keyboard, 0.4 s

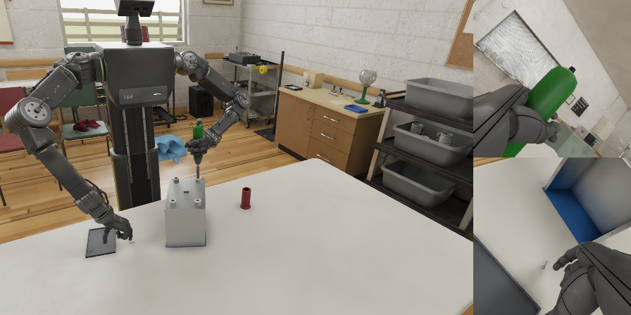R -373 751 838, -15 98 -8, 88 17 44, 47, tips 12 -2 104, 12 81 104, 5 36 62, -8 34 56, -18 32 50. L -154 453 1019, -73 -10 -68, -68 25 69, 0, tips 14 -45 102, 17 -64 105, 4 -38 104, -10 -50 102, -24 -51 91. Base. Camera 791, 2 44 90, 100 -5 0

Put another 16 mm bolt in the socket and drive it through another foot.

L> f1 s1
